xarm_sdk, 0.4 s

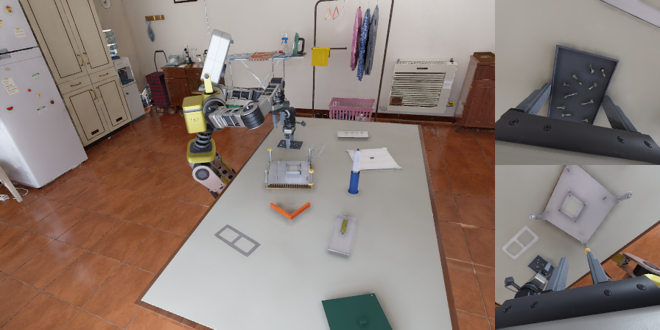R 370 -231 270, 0 0 -100, -87 -50 0, 36. L 492 21 14, 0 1 -100, -49 -87 -1, 96. Base. Camera 83 -1587 873, 6 85 -52, 99 -13 -9
right.set_servo_cartesian([370.1, -230.6, 270.0, -179.9, 0.2, -60.0])
right.set_gripper_position(276)
left.set_servo_cartesian([492.5, 21.5, 14.3, -179.7, 0.4, -29.1])
left.set_gripper_position(740)
base.move(0.0, 0.0, 0.0)

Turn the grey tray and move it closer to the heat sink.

right.set_servo_cartesian([369.8, -230.4, 270.2, -179.8, 0.2, -60.0])
left.set_servo_cartesian([492.7, 21.5, 13.9, -179.8, 0.9, -29.1])
left.set_gripper_position(848)
